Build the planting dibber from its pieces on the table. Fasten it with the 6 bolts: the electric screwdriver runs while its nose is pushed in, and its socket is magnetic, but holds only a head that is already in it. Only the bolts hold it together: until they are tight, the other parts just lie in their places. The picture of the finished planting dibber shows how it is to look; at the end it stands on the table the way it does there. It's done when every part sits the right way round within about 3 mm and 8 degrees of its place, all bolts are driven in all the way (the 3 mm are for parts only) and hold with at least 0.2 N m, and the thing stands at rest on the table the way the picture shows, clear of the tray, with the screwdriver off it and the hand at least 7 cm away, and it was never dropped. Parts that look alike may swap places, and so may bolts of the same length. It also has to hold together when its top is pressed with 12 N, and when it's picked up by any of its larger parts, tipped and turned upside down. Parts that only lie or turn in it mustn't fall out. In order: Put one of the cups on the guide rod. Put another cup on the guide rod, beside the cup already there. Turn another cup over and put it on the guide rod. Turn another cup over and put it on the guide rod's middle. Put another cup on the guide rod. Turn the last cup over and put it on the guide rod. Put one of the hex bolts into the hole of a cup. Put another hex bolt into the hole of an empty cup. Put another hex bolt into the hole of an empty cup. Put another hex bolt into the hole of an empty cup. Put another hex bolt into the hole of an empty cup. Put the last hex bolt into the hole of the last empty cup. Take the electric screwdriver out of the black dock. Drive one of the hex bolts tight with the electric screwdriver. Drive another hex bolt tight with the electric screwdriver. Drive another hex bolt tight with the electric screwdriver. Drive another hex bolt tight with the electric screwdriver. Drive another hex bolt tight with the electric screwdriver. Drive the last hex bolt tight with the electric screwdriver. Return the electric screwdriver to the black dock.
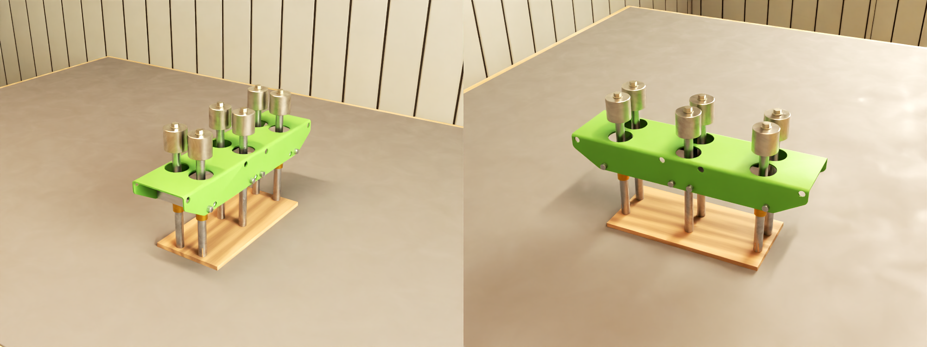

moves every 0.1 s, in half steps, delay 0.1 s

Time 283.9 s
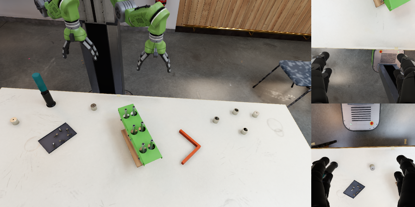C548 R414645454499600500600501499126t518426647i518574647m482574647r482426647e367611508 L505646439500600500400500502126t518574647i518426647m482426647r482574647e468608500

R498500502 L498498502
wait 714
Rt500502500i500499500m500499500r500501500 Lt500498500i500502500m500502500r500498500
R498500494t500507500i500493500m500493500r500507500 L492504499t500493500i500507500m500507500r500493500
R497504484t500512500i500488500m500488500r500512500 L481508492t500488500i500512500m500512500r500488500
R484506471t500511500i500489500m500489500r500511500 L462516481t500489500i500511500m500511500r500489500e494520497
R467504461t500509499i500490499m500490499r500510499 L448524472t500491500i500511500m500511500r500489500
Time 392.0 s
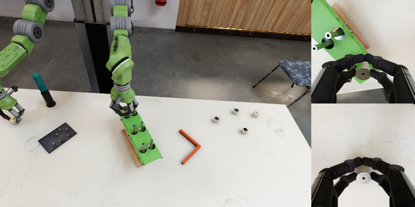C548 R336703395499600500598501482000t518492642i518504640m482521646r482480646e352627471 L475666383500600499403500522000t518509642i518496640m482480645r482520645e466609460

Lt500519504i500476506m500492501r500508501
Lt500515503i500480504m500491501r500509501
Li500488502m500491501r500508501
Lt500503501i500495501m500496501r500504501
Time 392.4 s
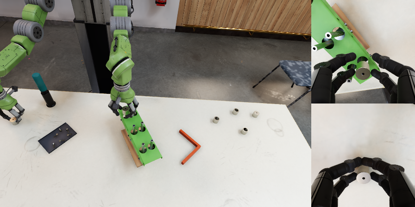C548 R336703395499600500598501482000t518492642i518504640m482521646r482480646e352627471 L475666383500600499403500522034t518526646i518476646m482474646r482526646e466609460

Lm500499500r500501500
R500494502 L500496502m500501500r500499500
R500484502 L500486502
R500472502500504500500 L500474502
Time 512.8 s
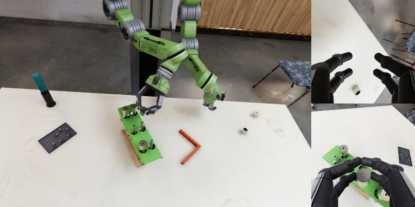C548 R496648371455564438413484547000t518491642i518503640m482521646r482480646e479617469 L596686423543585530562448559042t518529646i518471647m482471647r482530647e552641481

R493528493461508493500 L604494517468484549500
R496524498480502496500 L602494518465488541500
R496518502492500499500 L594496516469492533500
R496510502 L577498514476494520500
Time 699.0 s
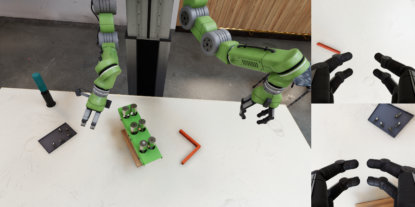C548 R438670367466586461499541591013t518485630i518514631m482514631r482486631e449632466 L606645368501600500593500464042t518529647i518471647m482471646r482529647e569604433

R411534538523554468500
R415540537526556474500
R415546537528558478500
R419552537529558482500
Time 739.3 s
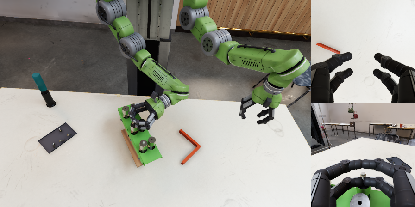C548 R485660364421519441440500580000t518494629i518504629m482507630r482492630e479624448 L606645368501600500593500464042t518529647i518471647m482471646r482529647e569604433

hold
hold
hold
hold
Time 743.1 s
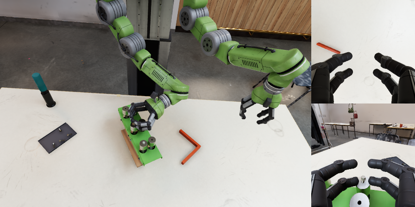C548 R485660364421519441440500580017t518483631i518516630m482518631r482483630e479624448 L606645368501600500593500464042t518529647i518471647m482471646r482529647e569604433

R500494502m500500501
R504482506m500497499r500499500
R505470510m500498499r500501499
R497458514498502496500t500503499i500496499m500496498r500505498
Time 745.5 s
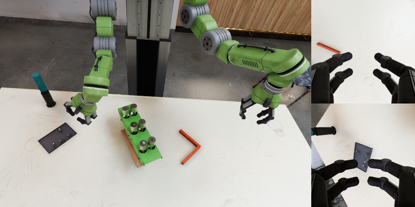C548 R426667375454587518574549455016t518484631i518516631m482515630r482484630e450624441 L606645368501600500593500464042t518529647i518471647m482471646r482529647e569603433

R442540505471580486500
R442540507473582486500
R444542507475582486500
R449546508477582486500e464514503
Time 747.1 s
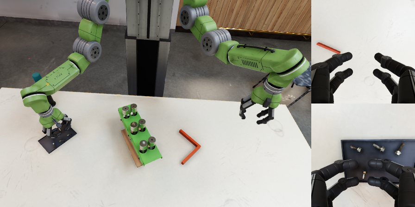C548 R397705380511599504438510423016t518484631i518516631m482515630r482484630e428629444 L606645368501600500593500464042t518529647i518471647m482471646r482529647e569604433

hold
R500500502
hold
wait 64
R500502502
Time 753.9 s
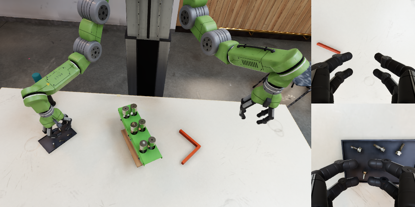C548 R397706380511599504438510422016t518484631i518516631m482515630r482484630e429629444 L606645368501600500593500464042t518529647i518471647m482471646r482529647e569604433

R500508500
R500512500498502498500
R500514500
R498514500
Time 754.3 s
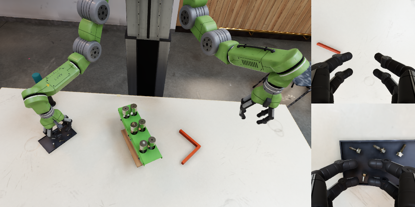C548 R397708379512599503437510423016t518484631i518516631m482515630r482484630e428629444 L606645368501600500593500464042t518529647i518471647m482471646r482529647e569604433

R498510500
R500504500
Rm500502502
hold
Rt500505500i500496500m500499502r500503500
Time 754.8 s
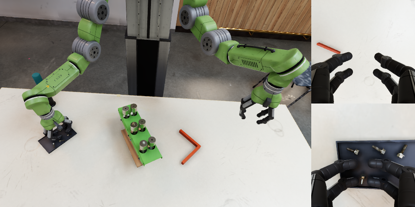C548 R397709379511599502437509423016t518484631i518516631m482514629r482484630e428629443 L606645368501600500593500464042t518529647i518471647m482471646r482529647e569604433

Rt500506500i500495500m500497501r500505500
Ri500495500m500496501
Rt500504500i500495500m500496501r500505500
Rt500503500i500495500m500496501r500505500
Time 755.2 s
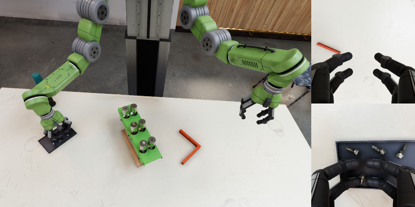C548 R397709379511599502437509423006t518490631i518511631m482511629r482489630e428629443 L606645368501600500593500464042t518529647i518471647m482471646r482529647e569604433

Rt500504500i500495500m500496501r500505500
Rt500504500i500495500m500496501r500505500
Rt500500499i500499499m500500501r500501499
Rt500501498i500496497m500497498r500505497
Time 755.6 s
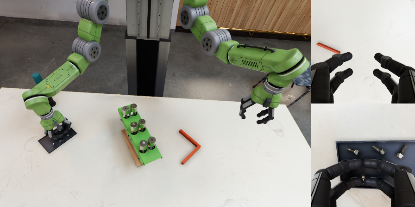C548 R397709379511599502437509423000t518493631i518507631m482508630r482492631e428629443 L606645368501600500593500464042t518529647i518471647m482471646r482529647e569604433

Ri500495496m500496497r500505496
Rt500502498i500496497
R500502504
hold
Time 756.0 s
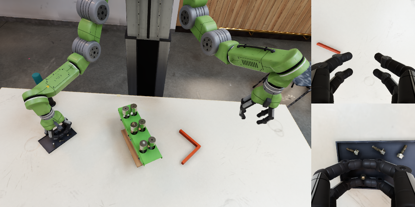C548 R397709379512599503437509423000t518493630i518506629m482508629r482492630e428629443 L606645368501600500593500464042t518529647i518471647m482471646r482529647e569604433

hold
hold
hold
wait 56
R500496504
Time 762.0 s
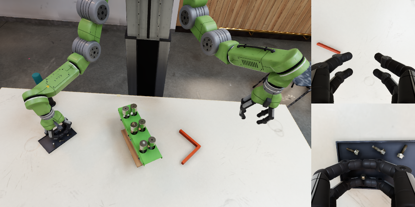C548 R397709379512599503437509423000t518493630i518505629m482508629r482492630e428629443 L606645368501600500593500464042t518529647i518471647m482471646r482529647e569604433

R502484504
R504470502500498500500
R510460501500496502500t500502499i500496498m500495498r500505498
R522452502502486504500t500503498i500495497m500494497r500506497
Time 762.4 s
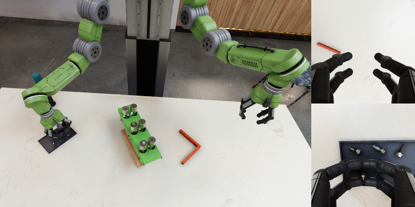C548 R397706379512599503438509422000t518493630i518505629m482508630r482493630e429629444 L606645368501600500593499464042t518529647i518471647m482471646r482529647e569604433

R534446501503470508500i500494497r500507497
R542444501505450514500t500504498i500494497m500493496r500508496
R544446500509432517500i500493496m500492495r500508495
R544448498512422521500t500505497i500492495m500491494r500509494
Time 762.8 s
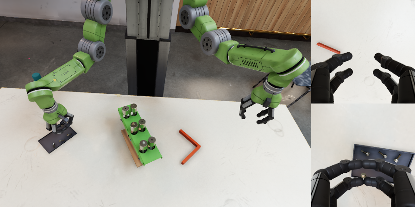C548 R403696379504600506455507411000t518493629i518505629m482508630r482493630e434631447 L606645368501600500593499464042t518529647i518471647m482471646r482529647e569604433

R544452496512418521500m500490494r500510494
R542454495514418521500t500506496i500491494r500510493
R542458495516418521500i500490494m500489493r500511493
R542458493518420521500t500507496i500490493m500488492r500512492
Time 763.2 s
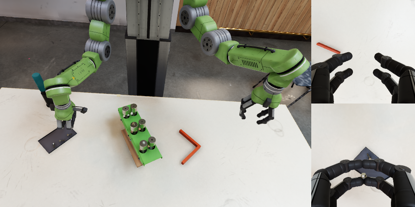C548 R412685378483598510510512401000t518493629i518505629m482508630r482493630e440632448 L606645368501600500593500464042t518529647i518471647m482471646r482529647e569604433

R543458490520420520500i500489493m500487492r500513492
R545458488520420522500
R545462490522422522500
R545462488522422524500
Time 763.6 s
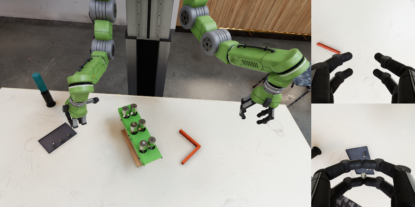C548 R421676376462592507560530426000t518494629i518505629m482508630r482493630e446631449 L606645368501600500593500464042t518529647i518471647m482471646r482529647e569604433

R547464488524424524500
R549466486524424526500
R549466484524426528500
R550466480527428530500
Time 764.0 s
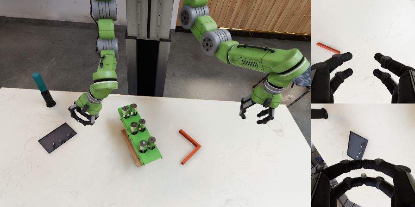C548 R431668372445583495582552476000t518494629i518505629m482508630r482493630e451631450 L606645368501600500593500464042t518529647i518471647m482471646r482529647e569604433

R556468479527428532500
R560468479527428534500
R562470479527430536500
R564470479525432538500
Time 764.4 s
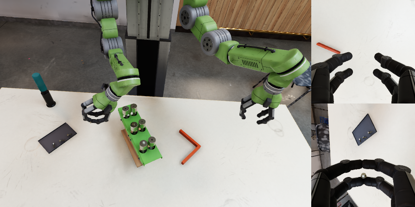C548 R443661367434571477565570530000t518494629i518505629m482508630r482493630e456630452 L606645368501600500593500464042t518529647i518471647m482471646r482529647e569604433

R562474479525434538500
R562476479525436540500
R566476476526436544500
R568476474524438546500
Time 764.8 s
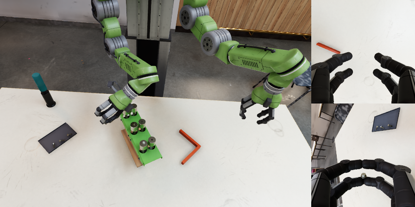C548 R458655362431558457519573566000t518494629i518505629m482508630r482493630e460630453 L606645368501600500593500464042t518529647i518471647m482471646r482529647e569604433

R570478474522440548500
R574482476520442550500
R578490477518442553500
R579492479517444555500
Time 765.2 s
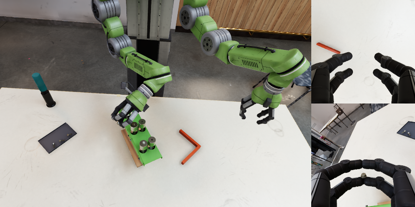C548 R473650355437543436463556574000t518494629i518505629m482508630r482493630e464629454 L606645368501600500593500464042t518529647i518471647m482471646r482529647e569604433

R578492477513446557500
R578498477511450555500
R581508479508454553500
R573520482505464542500
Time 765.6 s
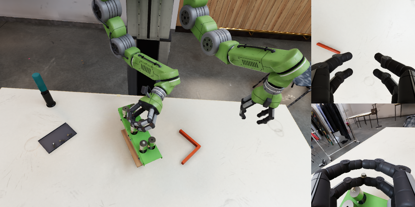C548 R491648349451527417420522555000t518494629i518505629m482508630r482493630e468629455 L606645368501600500593500464042t518529647i518471647m482471646r482529647e569604433

R559532485502476528500
R537536491501486516500
R516532499
R502524502
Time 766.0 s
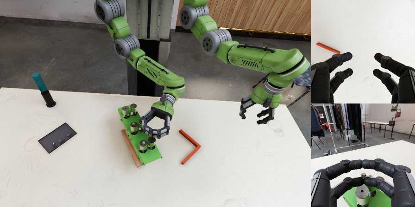C548 R505654346461519410408500539000t518494629i518505629m482508630r482493630e473628452 L606645368501600500593500464042t518529647i518471647m482471646r482529647e569604433

R496510502500498498500
R496502502
hold
hold
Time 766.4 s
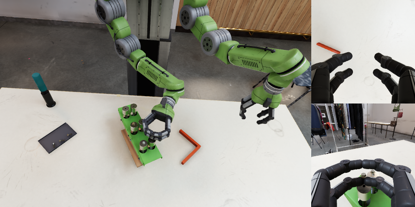C548 R505657346462519409408500538000t518494629i518505629m482508630r482493630e473628452 L606645368501600500593500464042t518529647i518471647m482471646r482529647e568604433

hold
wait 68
R496500502
R496502502
R496504504
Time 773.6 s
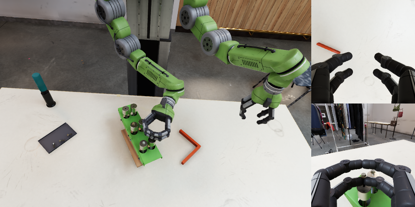C548 R505657346463519409408500538000t518494629i518505629m482508630r482493630e473628452 L606645368501600500593500464042t518529647i518471647m482471646r482529647e569604433

R496504504
R498504504
R498502502
R498502502
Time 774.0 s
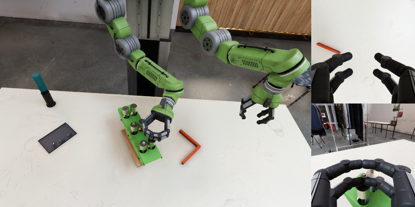C548 R505659346462519409408500538000t518494629i518505629m482508630r482493630e473628452 L606645368501600500593500464042t518529647i518471647m482471646r482529647e569604433

R498502500
hold
R500500502
hold
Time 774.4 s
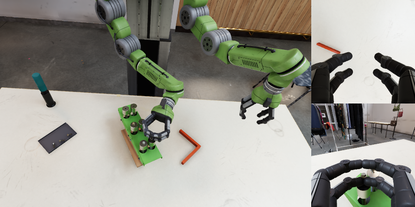C548 R505659346462519409408500538000t518494629i518505629m482508630r482493630e473628452 L606645368501600500593500464042t518529647i518471647m482471646r482529647e569604433

R498498504
hold
R496498504
R496498502
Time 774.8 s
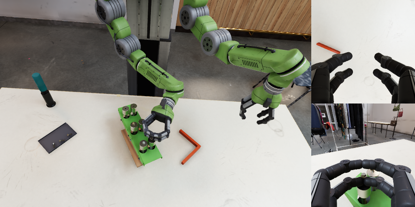C548 R505659346463519409408500538000t518494629i518505629m482508630r482493630e473628452 L606645368501600500593500464042t518529647i518471647m482471646r482529647e569604433

R498498500
R500500500
R500502502
hold
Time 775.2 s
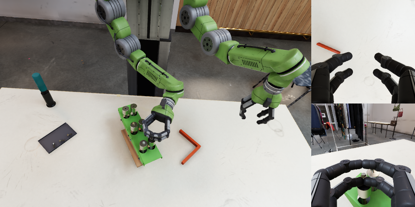C548 R505659346462519409408500538000t518494629i518505629m482508630r482493630e473628452 L606645368501600500593500464042t518529647i518471647m482471646r482529647e569604433

hold
hold
hold
hold
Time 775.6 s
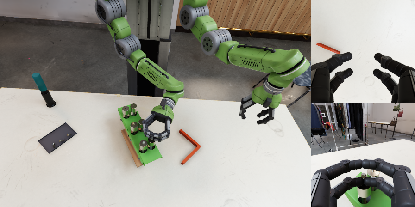C548 R505660346462519409408500538000t518494629i518505629m482508630r482493630e473628452 L606645368501600500593500464042t518529647i518471647m482471646r482529647e569604433

hold
hold
hold
hold
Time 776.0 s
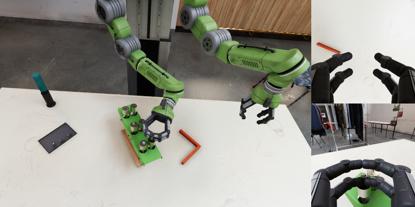C548 R505660346463519409408500538000t518494629i518505629m482508630r482493630e473628452 L606645368501600500593500464042t518529647i518471647m482471646r482529647e569604433

hold
hold
hold
hold
